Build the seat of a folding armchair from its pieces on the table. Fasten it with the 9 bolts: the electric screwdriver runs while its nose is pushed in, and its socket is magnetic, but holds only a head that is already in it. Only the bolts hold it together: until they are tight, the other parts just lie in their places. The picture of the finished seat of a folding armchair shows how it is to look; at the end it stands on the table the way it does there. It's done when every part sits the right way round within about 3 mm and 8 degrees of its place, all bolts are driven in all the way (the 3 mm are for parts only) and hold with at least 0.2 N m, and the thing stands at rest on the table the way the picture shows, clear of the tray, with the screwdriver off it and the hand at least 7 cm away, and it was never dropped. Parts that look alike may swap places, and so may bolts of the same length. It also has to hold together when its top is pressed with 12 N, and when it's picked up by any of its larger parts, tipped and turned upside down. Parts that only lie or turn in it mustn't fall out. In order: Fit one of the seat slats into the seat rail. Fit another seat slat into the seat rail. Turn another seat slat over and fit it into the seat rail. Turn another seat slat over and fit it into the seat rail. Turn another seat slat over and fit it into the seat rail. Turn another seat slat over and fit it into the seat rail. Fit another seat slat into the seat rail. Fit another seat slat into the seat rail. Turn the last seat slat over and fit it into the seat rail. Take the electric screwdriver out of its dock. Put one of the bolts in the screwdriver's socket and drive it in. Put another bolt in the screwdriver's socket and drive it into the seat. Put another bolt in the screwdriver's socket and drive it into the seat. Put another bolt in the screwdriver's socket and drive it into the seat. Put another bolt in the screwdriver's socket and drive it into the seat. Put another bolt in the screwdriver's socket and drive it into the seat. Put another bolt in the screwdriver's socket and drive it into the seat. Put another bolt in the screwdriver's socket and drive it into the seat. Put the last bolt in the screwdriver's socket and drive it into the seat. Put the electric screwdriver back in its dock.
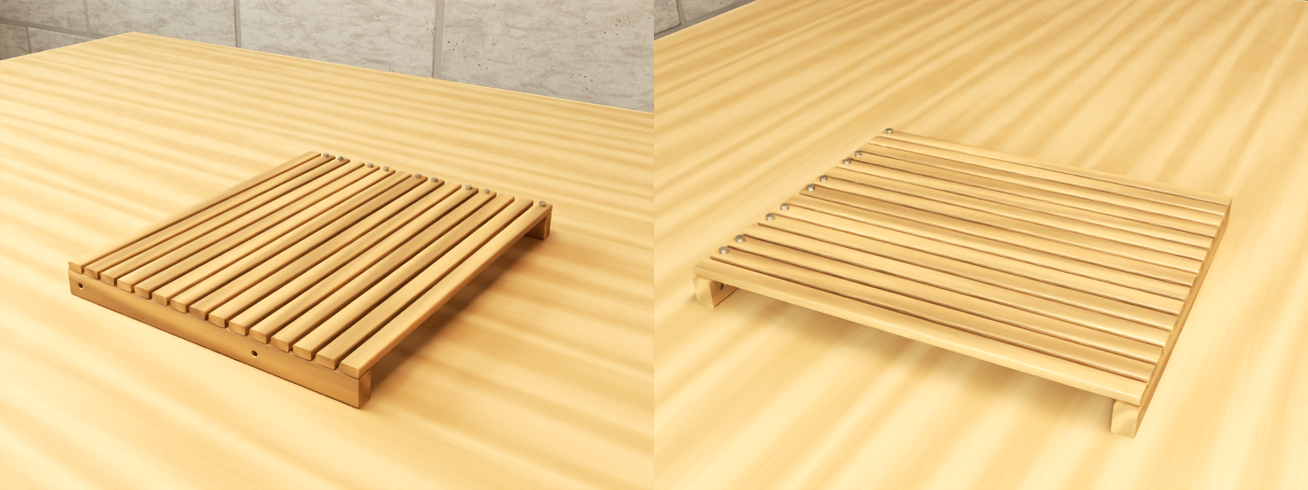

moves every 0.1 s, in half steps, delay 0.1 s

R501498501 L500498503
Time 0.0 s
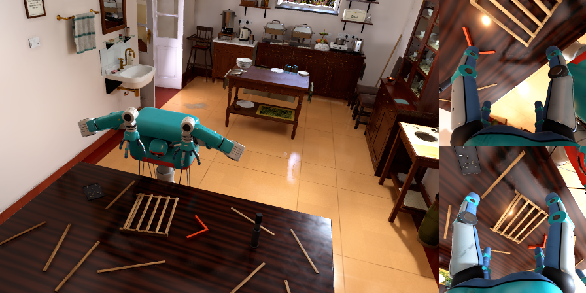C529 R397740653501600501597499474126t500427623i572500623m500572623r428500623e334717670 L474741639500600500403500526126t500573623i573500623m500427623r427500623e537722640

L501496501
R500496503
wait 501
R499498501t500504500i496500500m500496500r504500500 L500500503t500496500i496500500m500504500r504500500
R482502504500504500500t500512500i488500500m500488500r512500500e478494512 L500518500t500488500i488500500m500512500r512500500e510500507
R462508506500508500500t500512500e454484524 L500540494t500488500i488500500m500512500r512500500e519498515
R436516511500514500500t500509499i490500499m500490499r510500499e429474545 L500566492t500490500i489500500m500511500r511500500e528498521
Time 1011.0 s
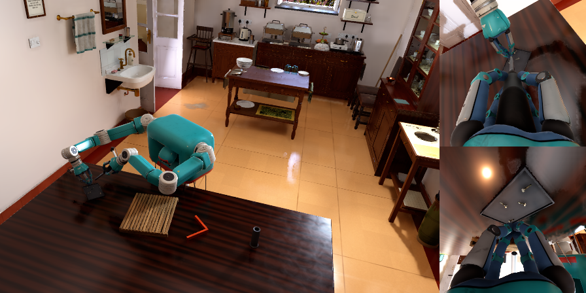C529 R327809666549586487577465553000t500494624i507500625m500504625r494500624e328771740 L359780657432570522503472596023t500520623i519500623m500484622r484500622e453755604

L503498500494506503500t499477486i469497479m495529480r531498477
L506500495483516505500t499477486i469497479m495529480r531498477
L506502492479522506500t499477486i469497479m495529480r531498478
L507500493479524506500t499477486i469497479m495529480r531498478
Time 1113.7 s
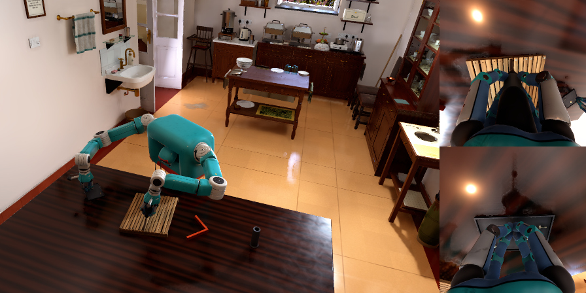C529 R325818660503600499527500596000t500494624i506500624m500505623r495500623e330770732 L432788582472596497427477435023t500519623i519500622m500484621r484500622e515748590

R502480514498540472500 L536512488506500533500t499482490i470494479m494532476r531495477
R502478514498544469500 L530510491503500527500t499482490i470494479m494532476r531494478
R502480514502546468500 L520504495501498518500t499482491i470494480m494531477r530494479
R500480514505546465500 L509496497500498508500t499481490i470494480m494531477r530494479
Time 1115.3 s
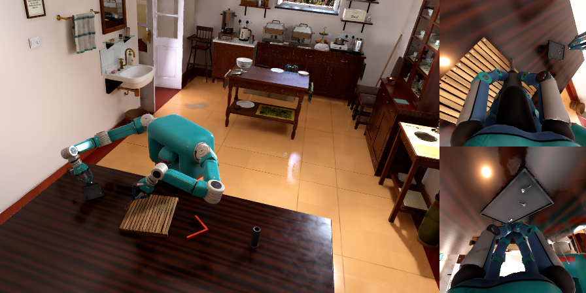C529 R326809666549586487576465554000t500494624i506500624m500505623r495500623e329773739 L413781606443582509418443501022t500520623i519500622m500484621r485500622e512754590

L431486579470552515500t499481490i470494479m494532476r531495477
L431488576470550515500t499481490i470494479m494532476r531495477
L430488574468548516500t499481490i470494480m494531476r531495478
L430488574467548517500t499481490i470494479m494531476r531495477
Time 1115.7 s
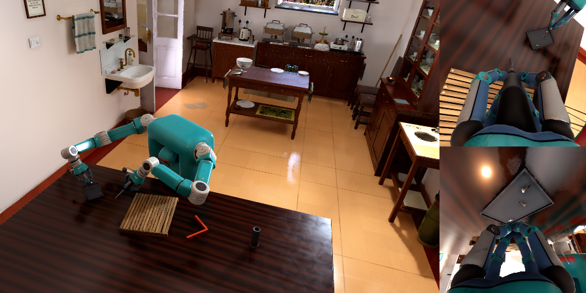C529 R326809666549586487576465554000t500494624i506500624m500505623r495500623e329773739 L395779625439578514436441549022t500520623i519500622m500484621r485500622e493757589

L430488574467548517500t499481490i470494480m494532476r531495478
L429488576467548517500t499481490i470494480m494532476r531495478
L427488577467548517500t499481490i470494480m494532476r531495478
L427488577466548519500t499481490i470494479m493531476r531495477
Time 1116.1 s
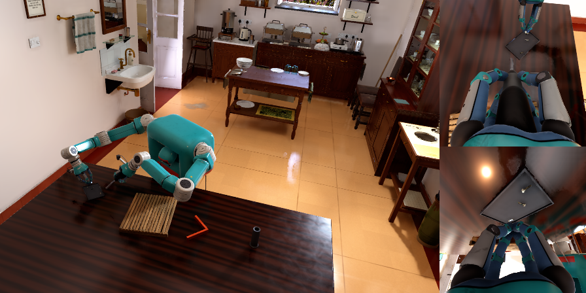C529 R326809666549586487576465554000t500494624i506500624m500505623r495500623e329773739 L379777641435574518468451581022t500520623i519500622m500484621r485500622e474757593

L431492573468544519500t499481489i470494479m493531476r530495477
L437496565471538516500t499481490i470494479m493531476r530495478
L451506544480524511500t499481490i470494479m493531476r531495477
L465516524491510505500t499481490i470494479m493531476r531495477
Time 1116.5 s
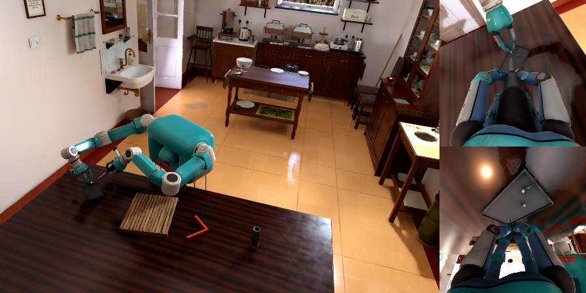C529 R326809666549586487576465554000t500494624i506500624m500505623r495500623e329773739 L365776655433571522497468595022t500520623i519500622m500484621r485500622e458754601

L483514508t499481490i470494479m493531476r530495477
L496506501t499481490i470494479m493531476r530495478
Lt499481490i470494479m493531476r530495478
Lt499481490i470494479m493531476r531495477
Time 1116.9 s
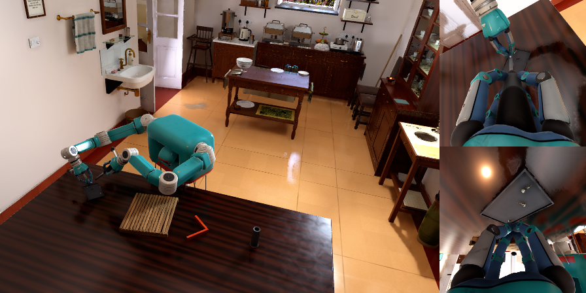C529 R326809666549586487576465554000t500494624i506500624m500505623r495500623e329773739 L360780658432570522502472596022t500520623i519500622m500484621r485500622e453756604

Lt499481490i470494479m493531476r531495477
Lt499481490i470494479m493531476r530495478
Lt499481490i470494479m493531476r530495478
Lt499481489i470494479m493531476r531495477
Lt499481489i470494479m493531476r531495477
Lt499481490i470494479m493531476r530495478
Lt499481490i470494479m493531476r530495478
Lt499481490i470494479m493531476r530495478
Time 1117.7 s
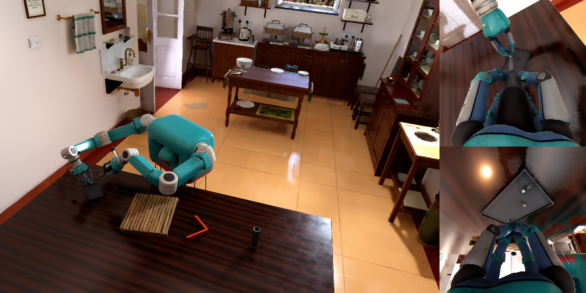C529 R326809666549586487576465554000t500494624i506500624m500505623r495500623e329773739 L360780657432570522502472596022t500520623i519500622m500484621r485500622e454756604

Lt499481490i470494479m493531476r531495477
Lt499481490i470494479m493531476r531495477
Lt499481490i470494479m493531476r530495478
Lt499481490i470494479m493531476r530495478
Lt499481489i470494479m493531476r530495477
Lt499481489i470494479m493531476r531495477
Lt499481490i470494479m493531477r531495478
Lt499481490i470494479m493531476r530495478
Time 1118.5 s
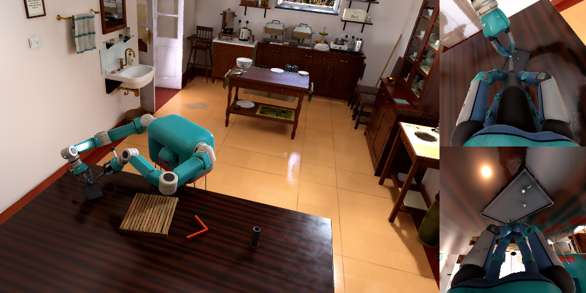C529 R326809666549586487576465554000t500494624i506500624m500505623r495500623e329773739 L360780657432570522502472596022t500520623i519500622m500484621r485500622e454756604

Lt499481490i470494479m493531476r530495478
Lt499481490i470494479m493531476r530495478
Lt499481490i470494479m493531477r531495478
Lt499481490i470494479m493531477r531495478
Lt499481490i470494479m493531476r530495478
Lt499481490i470494479m493531476r530495478
Lt499481490i470494479m493531477r530495478
Lt499481490i470494479m493531477r530495478
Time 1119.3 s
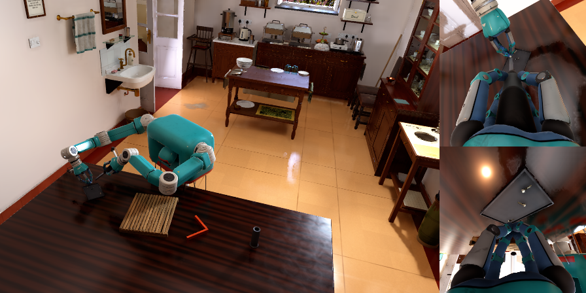C529 R326809666549586487576465554000t500494624i506500624m500505623r495500623e329773739 L360780657432570522502472596022t500520623i519500622m500484621r485500622e454756604

Lt499481490i470494479m493531477r530495478
Lt499481490i470494479m493531477r530495478
L503496500507492499500t499481490i470494479m493531477r530495478
L504500499518482496500t499481490i470494479m493531477r530495478
L503502497524476494500t499481490i470494479m493531477r530495478
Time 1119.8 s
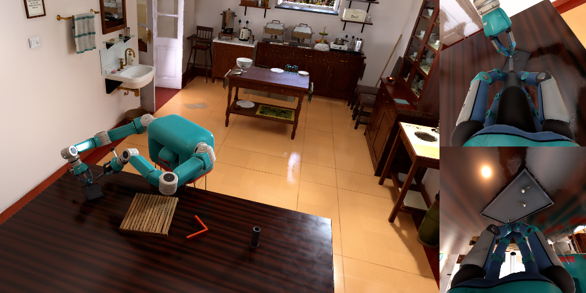C529 R326809666549586487576465554000t500494624i506500624m500505623r495500623e329773739 L360780657431569522498468595022t500520623i519500622m500484621r485500622e454756604

L503504497524476494500t499481490i470494479m493531477r530495478
L504500499517482495500t499481490i470494479m493531477r530495478
L503498500507492499500t499481490i470494479m493531477r530495478
Lt499481490i470494479m493531477r530495478
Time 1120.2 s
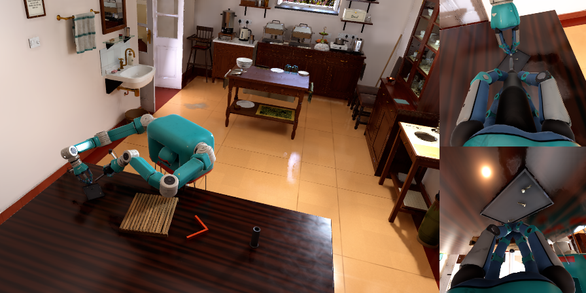C529 R326809666549586487576465554000t500494624i506500624m500505623r495500623e329773739 L360781656431569522483454587022t500520623i519500622m500484621r485500622e455760604

Lt499481490i470494479m493531477r530495478
Lt499481490i470494479m493531477r530495478
Lt499481490i470494479m493531477r530495478
Lt499481490i470494479m493531477r530495478
Lt499481490i470494479m493531477r530495478
Lt499481490i470495479m493531477r530495478
Lt499481490i470495479m493531477r530495478
Lt499481490i470495479m493531477r530495478
Lt499481490i470495479m493531477r530495478
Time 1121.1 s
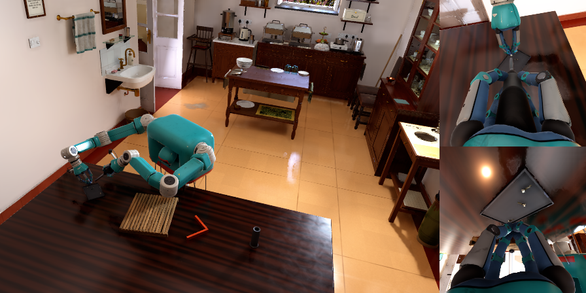C529 R326809666549586487576465554000t500494624i506500624m500505623r495500623e329773739 L360781657431569522483454587022t500520623i519500622m500484621r485500622e455760604

Lt499481490i470495479m493531477r530495478
Lt499481490i470495479m493531477r530495478
Lt499481490i470495479m493531477r530495478
Lt499481490i470495479m493531477r530495478
Lt499481490i470495479m493531477r530495478
Lt498481490i470495479m493531477r530495478
Lt498481490i470495479m493531477r530495478
Lt498481490i470495479m493531477r530495478
Lt498481490i470495479m493531477r530495478
Lt498481490i470495479m493531477r530495478
Lt498481490i470495479m493531477r530495478
Lt498481489i470495478m493531477r530495477
Lt498481489i470495478m493531477r530495477
Lt498481490i470495479m493531477r530495478
Lt498481490i470495479m493531477r530495478
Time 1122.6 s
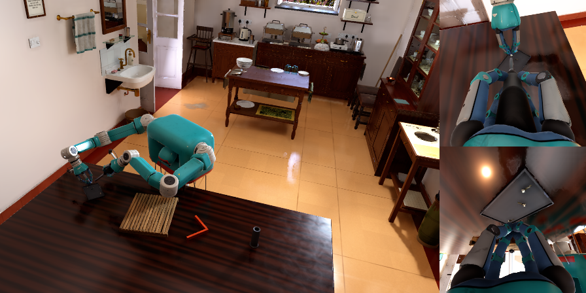C529 R326809666549586487576465554000t500494624i506500624m500505623r495500623e329773739 L360781656431569522483454587022t500520623i519500622m500484621r485500622e455760604

Lt498481490i470495479m493531477r530495478
Lt498481490i470495479m493531477r530495478
Lt498481490i470495479m493531477r530495478
L497500503t498481490i470495479m493531477r530495478
L487508507t498481490i470495479m493531477r530495478
L479514509t498481490i470495479m493531477r530495478
L474516511t498481490i470495479m493531477r530495478
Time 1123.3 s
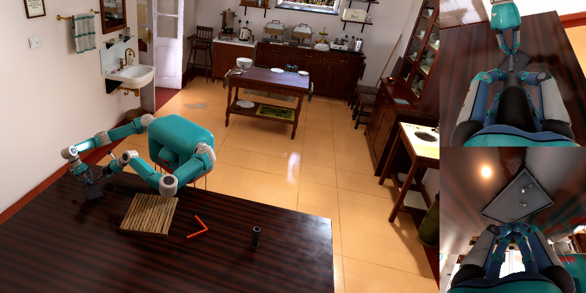C529 R326809666549586487576465554000t500494624i506500624m500505623r495500623e329773739 L358783657431569522483454587022t500520623i519500622m500484621r485500622e454761605

L480512508t498481490i470495479m493531478r530495478
Lt498481490i470495479m493531478r530495478
Lt498481490i470495479m493531478r530495478
Lt498481490i470495479m493531478r530495478
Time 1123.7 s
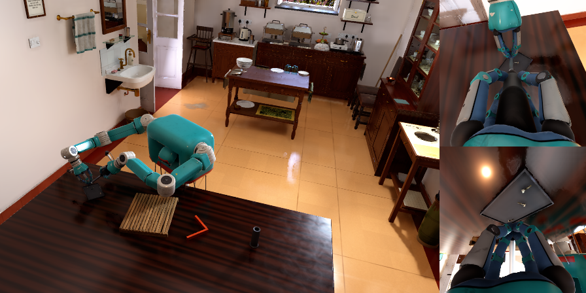C529 R326809666549586487576465554000t500494624i506500624m500505623r495500623e329773739 L354786658431569522483454587022t500520623i519500622m500484621r485500622e451762608

Lt498481490i470495479m493531478r530495478
Lt498481490i470495479m493531478r530495478
Lt498481490i470495479m493530478r530495478
Lt498480490i470495479m493530478r530495478
Lt498480490i470495479m493531478r530495478
Lt498480489i470495479m493531477r530495478
Lt498480489i470495479m493531477r530495478
Lt498480489i470495479m493530478r530495478
Lt498480489i470495479m493530478r530495478
Lt498480489i470495479m493531477r530495478
Lt498480489i470495479m493531477r530495478
Lt498480489i470495479m493530477r530495478
Lt498480489i470495479m493530478r530495478
Lt498480489i470495479m493530478r530495478
Lt498480489i470495479m493531477r530495478
Lt498480489i470495479m493531477r530495478
Lt498480489i470495479m493530478r530495478
Lt498480489i470495479m493530478r530495478
Lt498480489i470495479m493531477r530495478
Lt498480489i470495479m493531477r530495478
L501496501t498480489i470495479m493530478r530495478
L500498503t498480489i470495479m493530478r530495478
L497498503t498480489i470495479m493531477r530495478
L497498503t498480489i470495479m493531477r530495478
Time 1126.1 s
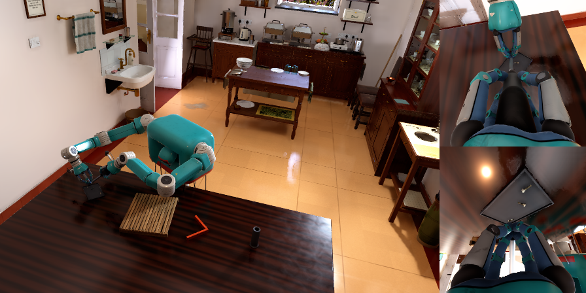C529 R326809666549586487576465554000t500494624i506500624m500505623r495500623e329773739 L354786658431569522483454587022t500520623i519500622m500484622r485500622e451762608

L500498503t498480489i470495479m493530478r530495478
Lt498480489i470495479m493530478r530495478
Lt498480489i470495479m493531477r530495478
L501496501t498480489i470495479m493531477r530495478
Lt498480489i470495479m493530478r530495478
L501498501t498480489i470495479m493530478r530495478
Lt498480489i470495479m493530477r530495478
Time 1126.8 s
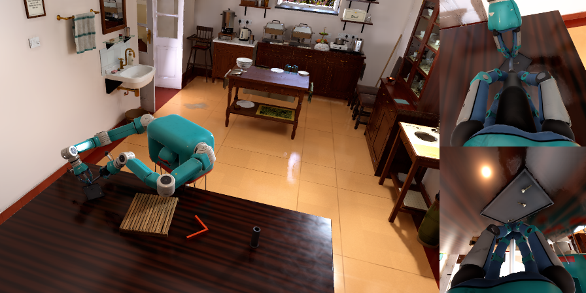C529 R326809666549586487576465554000t500494624i506500624m500505623r495500623e329773739 L354786659431569522483454587022t500520623i519500622m500484622r485500622e450763608

Lt498480489i470495479m493531477r530495478
L503496503t498480489i470495479m493531477r530495478
L501496504t498480489i470495479m493530478r530495478
Lt498480489i470495479m493530478r530495478
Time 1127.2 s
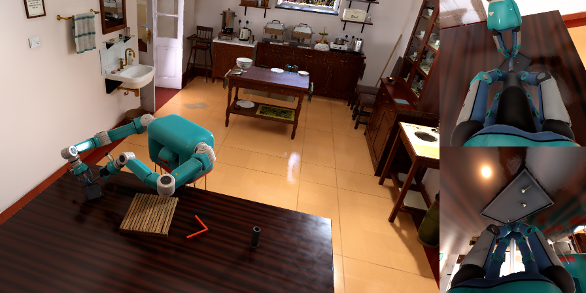C529 R326809666549586487576465554000t500494624i506500624m500505623r495500623e329773739 L354787659431569522483454587022t500520623i519500622m500484622r485500622e450763608

L500494500t498480489i470495479m493530477r530495478
Lt498480489i470495479m493531477r530495478
L501494499t498480489i470495479m493531477r530495478
L501496499t498480489i470495479m493530478r530495478
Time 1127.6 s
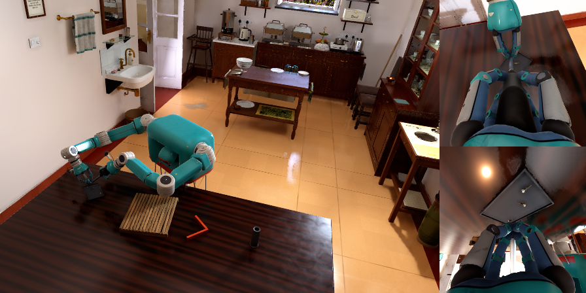C529 R326809666549586487576465554000t500494624i506500624m500505623r495500623e329773739 L354786659431569522483454587022t500520623i519500622m500484622r485500622e450763608

L503498500t498480489i470495479m493530478r530495478
Lt498480489i470495479m493530477r530495478
L503498503t498480489i470495479m493531477r530495478
Lt498480489i470495479m493531477r530495478
L501496504t498480489i470495479m493530478r530495478
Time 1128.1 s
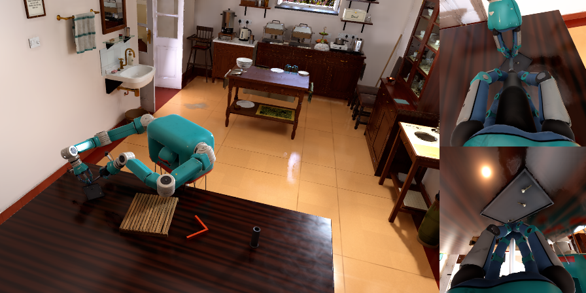C529 R326809666549586487576465554000t500494624i506500624m500505623r495500623e329773739 L354787659431569522483454587022t500520623i519500622m500484621r485500622e450763608

L501494504t498480489i470495479m493530478r530495478
L500494503t498480489i470495479m493530478r530495478
Lt498480489i470495479m493531477r530495478
L500496500t498480489i470495479m493530478r530495479
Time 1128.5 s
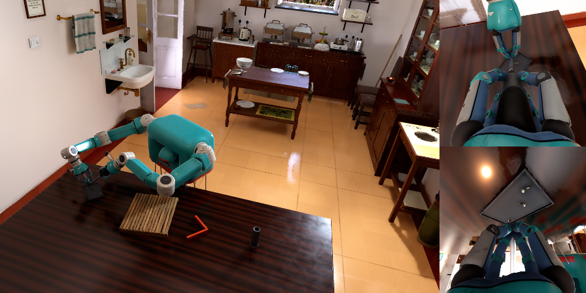C529 R326809666549586487576465554000t500494624i506500624m500505623r495500623e329773739 L353787659431569522483454587022t500520623i519500622m500484622r485500622e450763608

Lt498480489i470495479m493530478r530495479
Lt498480489i470495479m493530478r530495478
L503498500t498480489i470495479m493531478r530495478
Lt498480489i470495479m493530478r530495478
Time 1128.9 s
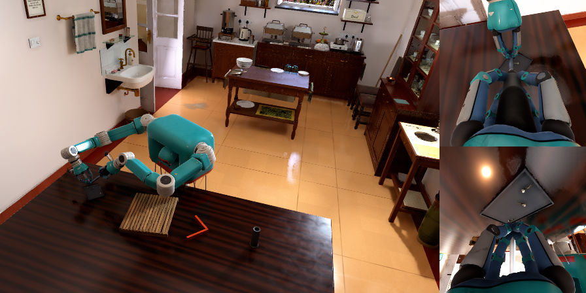C529 R326809666549586487576465554000t500494624i506500624m500505623r495500623e329773739 L353787659431569522483454587022t500520623i519500622m500484622r485500622e450763608

Lt498480489i470495479m493531477r531495478
Lt498480489i470495479m493531477r531495478
Lt498480489i470495479m493530478r530495478
L500496503t498480489i470495479m493530478r530495479
Lt498480488i470495479m493531477r530495478
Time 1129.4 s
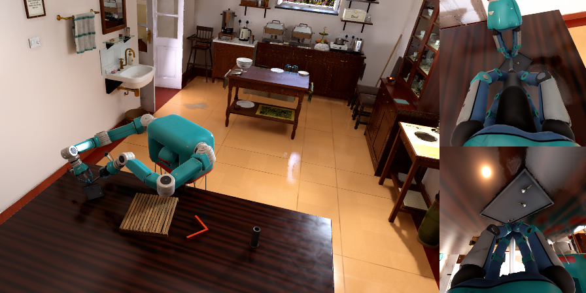C529 R326809666549586487576465554000t500494624i506500624m500505623r495500623e329773739 L353787659431569522483454587022t500520623i519500622m500484622r485500622e450763608

L500496503t498480489i470495479m493530478r530495479
Lt498480488i470495479m492530478r530495478
Lt498480489i470495479m492530479r530495479
Lt498480489i470495479m492530478r530495479
Lt498480489i470495479m492530478r530495479
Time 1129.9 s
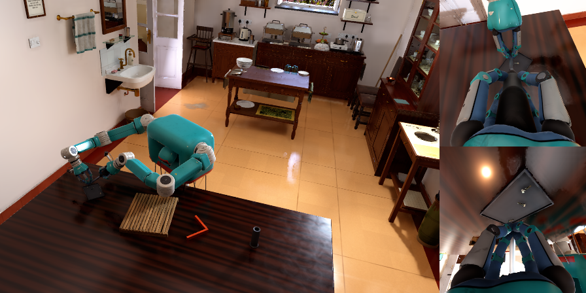C529 R326809666549586487576465554000t500494624i506500624m500505623r495500623e329773739 L353787659431569522483454587022t500520623i519500622m500484622r485500622e450763609

Lt498480489i470495479m492530478r530495479
Lt498480489i470495479m492530478r530495479
Lt498480489i470495479m492530478r530495479
Rt500512493i482500489m500484490r517500490 Lt498480489i470495479m492530479r530495479
Rt500510494i484500491m500486492r514500492 Lt498480489i470495479m492530478r530495478
Rt500509495i486500492m500488493r512500493 Lt498480489i470495479m492530478r530495479
R497500503t500508496i487500493m500489494r511500494 Lt498480489i470495479m492530478r530495479
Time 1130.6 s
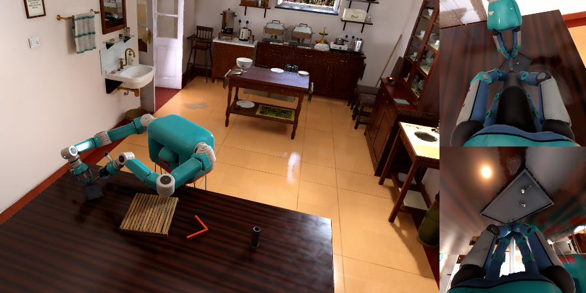C529 R326809666549586487576465554000t500494624i506500624m500506624r495500624e329773739 L353787659431569522483455587022t500520623i519500622m500484622r485500622e450763609

R490506504t500508496i488500494m500490495r510500495 Lt498480489i470495479m492530478r530495479
R484516507t500507496i489500494m500491495r509500495 Lt498480489i470495479m492530478r530495478
R480520508i490500494m500491495r509500495 Lt498480489i470495479m492530478r530495478
R479522506t500507497i490500495m500492496r508500496 Lt498480489i470495479m492530478r530495478
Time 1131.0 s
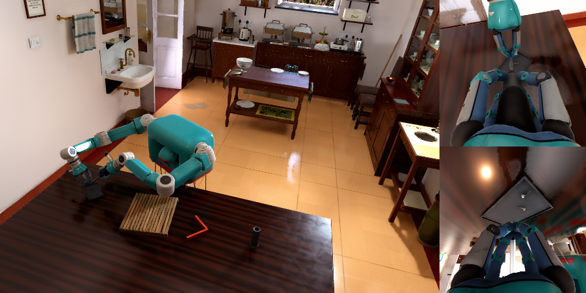C529 R324811666549586487576465554000t500493624i507500625m500506624r494500624e329774739 L353787659431569522483454587022t500520623i519500622m500484622r485500622e450763609

R479518506 Lt498480489i470495479m492530478r530495478
R489510505t500507497 Lt498480489i470495479m492530478r530495478
R497502503i490500495 Lt498480489i470495479m492530478r530495478
Lt498480489i470495479m492530478r530495478
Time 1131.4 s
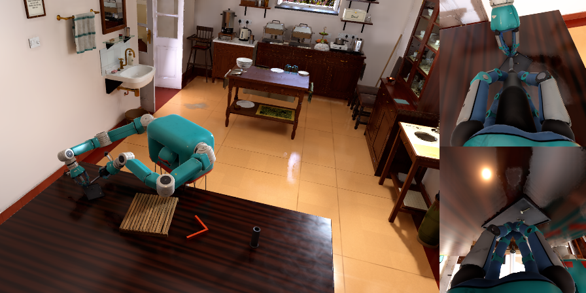C529 R320816668549586487576465554000t500493625i507500625m500506624r494500624e329774738 L353787659431569522483454587022t500520623i519500622m500484622r485500622e450763609

Lt498480489i470495479m492530478r530495478
Rr508500496 Lt498480489i470495479m492530478r530495478
Lt498480489i470495479m492530478r530495478
Lt498480489i470495479m492530478r530495478
Lt498480489i470495479m492530478r530495478
Lt498480489i470495479m492530478r530495478
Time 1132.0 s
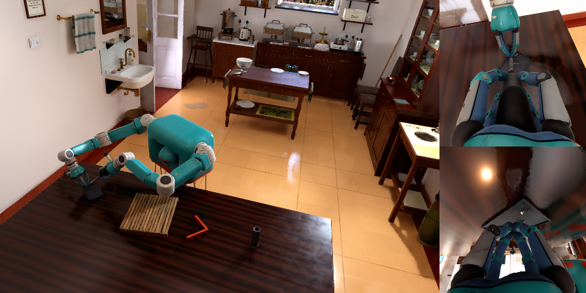C529 R320816668549586487576465554000t500493625i507500625m500506624r494500624e329774738 L353787659431569522483454587022t500520623i519500622m500484622r485500622e450763609

Lt498480489i470495479m492530478r530495478
Lt498480489i470495479m492530478r530495478
Lt498480489i470495479m492530478r530495478
Lt498480489i470495479m492530478r530495478
Lt498480489i470495479m492530478r530495478
Lt498480488i470495479m492530477r530495478
Lt498480488i470495479m492530477r530495478
Lt498480489i470495479m492530478r530495478
Lt498480489i470495479m492530478r530495478
Lt498480489i470495479m492530478r530495478
Lt498480489i470495479m492530478r530495478
Lt498480489i470495479m492530478r530495478
Lt498480489i470495479m492530478r530495478
Lt498480489i470495479m492530478r530495478
Lt498480489i470495479m492530478r530495478
Lt498480489i470495479m492530478r530495478
Lt498480489i470495479m492530478r530495478
Lt498480489i470495479m492530478r530495478
Lt498480489i470495479m492530478r530495478
Lt498480489i470495479m492530478r530495478
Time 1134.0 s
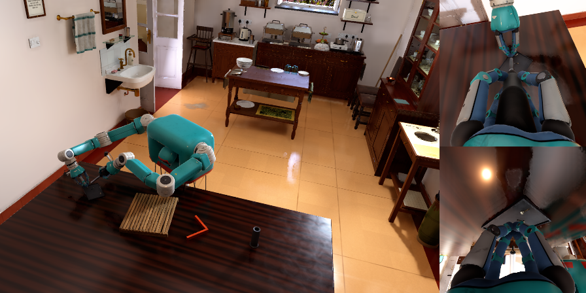C529 R320816668549586487576465554000t500493625i507500625m500506624r494500624e329774738 L353787659431569522483454587022t500520623i519500622m500484621r485500622e450763609

Lt498480489i470495479m492530478r530495478
Lt498480489i470495479m492530478r530495478
Lt498480489i470495479m492530478r530495478
Lt498480489i470495479m492530478r530495478
Lt498480489i470495479m492530478r530495478
Lt498480489i470495479m492530478r530495478
Lt498480489i470495479m492530478r530495478
Lt498480489i470495479m492530478r530495478
Lt498480489i470495479m492530478r530495478
Lt498480489i470495479m492530478r530495478
Lt498480489i470495479m492530478r530495478
Lt498480489i470495479m492530478r530495478
Lt498480489i470495479m492530478r530495478
Lt498480489i470495479m492530478r530495478
Lt498480489i470495479m492530478r530495478
Lt498480489i470495479m492530478r530495478
Lt498480489i470495479m492530478r530495478
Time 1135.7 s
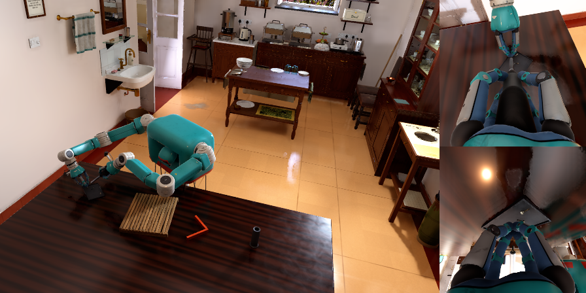C529 R320816668549586487576465554000t500493625i507500625m500506624r494500624e329774738 L353787659431569522483454587022t500520623i519500622m500484621r485500622e450763609

Lt498480489i470495479m492530478r530495478
Lt498480489i470495479m492530478r530495478
Lt498480489i470495479m492530478r530495478
Lt498480489i470495479m492530478r530495478
Lt498480489i470495479m492530478r530495478
Lt498480489i470495479m492530478r530495478
Lt498480489i470495479m492530478r530495478
Lt498480489i470495479m492530478r530495478
Lt498480489i470495479m492530478r530495478
Lt498480489i470495479m492530478r530495478
Lt498480489i470495479m492530478r530496478
Lt498480489i470495479m492530478r530496478
Lt498480489i470495479m492530478r530496478
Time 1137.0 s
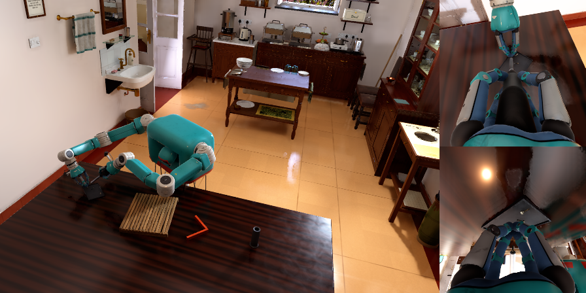C529 R320816668549586487576465554000t500493625i507500625m500506624r494500624e329774738 L353787659431569522483454587022t500520623i519500622m500484621r485500622e450763609

Lt498480489i470495479m492530478r530496478
Lt498480489i470495479m492530478r530496478
Lt498480489i470495479m492530478r530496478
Lt498480489i470495479m492530478r530496478
Lt498480489i470495479m492530478r530496478
Lt498480489i470495479m492530478r530496478
R501496501503506500500t500506496i491500495m500493496r507500496 L507496496503496497500t498480489i470495479m492530478r530496478
R503496503511520500500t500502498i496500497m500498498r502500498 L520494484506490492500t498480489i470495479m492530478r530496478
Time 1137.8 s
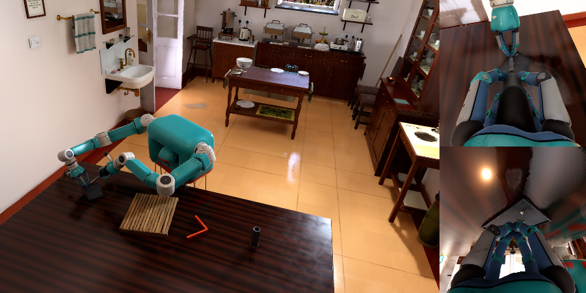C529 R320816668549586487576465554000t500493625i507500625m500506624r494500624e329774738 L353787659431569522483454587022t500520623i519500622m500484621r485500622e450763609

R506496503521536499500t500497499i502500498m500504499r496500499 L538490467513482485500t498480489i470495479m492530478r530496478
R507496504530554499500t500495499i505500498m500506499r494500499 L557488449520472478500t498480489i470495479m492530478r530496478
R508494506535566500500i505500499 L570488437523466472500t498480489i470495479m492530478r530496478
R508494506538574500500m500504500r496500500 L576488431522462471500t498480489i470495479m492530478r530496478
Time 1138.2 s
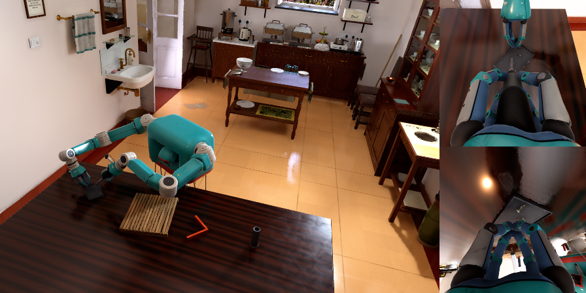C529 R320816668546588487587458527006t500490624i509500623m500509623r491500623e329774739 L361786652436574520466449579022t500520623i519500622m500484621r485500622e455762604

R508496503538576500500 L577488430522460471500t498480489i470495479m492530478r530496478
R510496505538578500500e497496508 L577486427522458471500t498480489i470496479m492530478r530496478
R510494507537578498500 L574484427519456471500t498480489i470496479m492530478r530496478
R508494506535578500500 L573484428518454472500t498480489i470496479m492530478r530496478
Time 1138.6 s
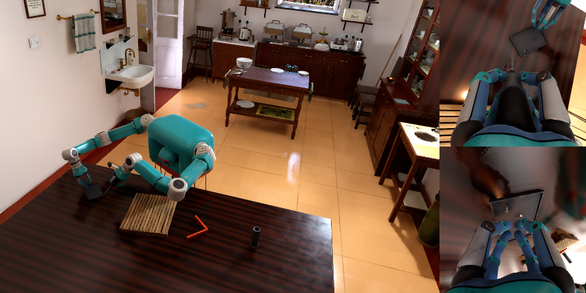C529 R322816669541591489586458473012t500488623i513500623m500513623r488500623e329775742 L375785638445582517439447559022t500520623i519500622m500484621r485500622e468760597

R508496506534580501500 L573488428515454472500t498480489i470496479m492530478r530496478
R510494505532580502500 L576488429513454474500t498480489i470496479m492530478r530496478
R510494505530582502500 L577488433513452474500t498480489i470496479m492530478r530496478
R510496505530582502500 L574490433512452475500t498480489i470496479m492530478r530496478
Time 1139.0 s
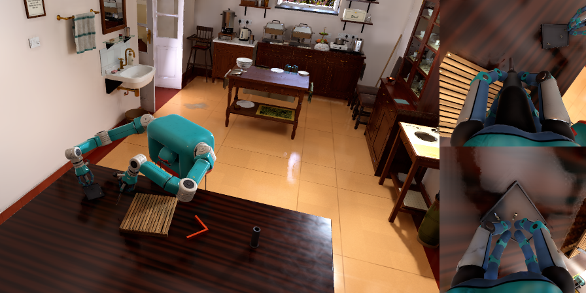C529 R323815670534594491548475416012t500488623i513500623m500513623r487500623e328775743 L393783620460591511412459522022t500520623i519500622m500484621r485500622e480755592

R508496506528582501500 L573490431509452475500t498480489i470496479m492530478r530496478
R508496506527582502500 L573488428506450475500t498480489i470496479m492530478r530496478
R508494506525582504500 L576488429503450477500t498480489i470496479m492530478r530496478
R508496506523584503500e498498504 L574486430502450479500t498480489i470496479m492530478r530496478
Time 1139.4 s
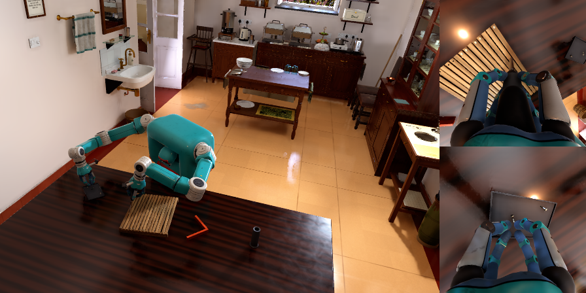C529 R325815671527596493489495401012t500488623i513500623m500513623r487500623e328776744 L410781605475597506404476485022t500520623i519500622m500484621r485500622e491751589

R510496505523584503500 L571488430502450479500t498480489i470496479m492530478r530496478
R508496506521584505500 L567488431499452479500t498480489i470496479m492530478r530496478
R510498505518584505500 L561490439499458482500t498480489i470496479m492530478r530496478
R508496506517584506500e500502503 L548488455498466486500t498480489i470496479m492530478r530496478
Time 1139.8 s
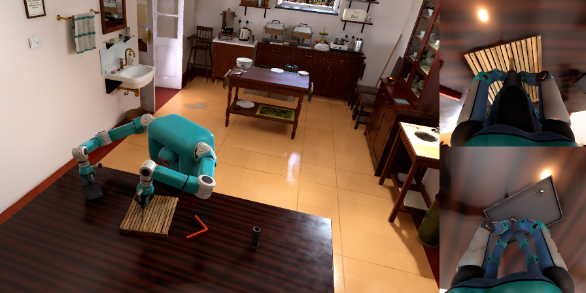C529 R326815672521598495433510426012t500488623i513500623m500513623r487500623e328776745 L426780590489599501414491450022t500520623i519500622m500484621r485500622e501746589

R508494506515584505500e494488505 L531490471497478491500t498480489i470496479m492530478r530496478
R508496506515586505500 L512492489t498480489i470496479m492530478r530496478
R508496506514586506500 L504494499499498499500t498480489i470496479m492530478r530496478
R510496505511586506500e497494503 Lt498480489i470496479m492530478r530496478
